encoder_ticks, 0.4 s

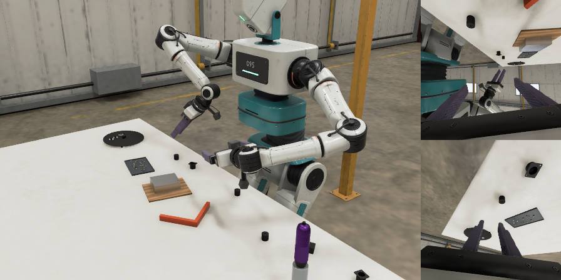R joints 111 20 -135 137 -110 90 -6, 348 -255 116, 35 -54 -77, 84 54 1, 39. L joints 45 63 -62 95 -33 74 -90, 367 143 184, -25 -93 -26, 97 -23 -12, 128. Torso joints 353. Base. Camera 1081 1237 751, -48 -79 -38, -85 52 -2
3310,2270,512,3605,793,3069,1981,39,2560,2767,1347,3133,1676,2888,1024,128,353,0,0,2048

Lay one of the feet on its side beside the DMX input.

3307,2268,510,3603,790,3068,1983,39,2624,2741,1296,3109,1522,2986,951,128,354,0,0,2048
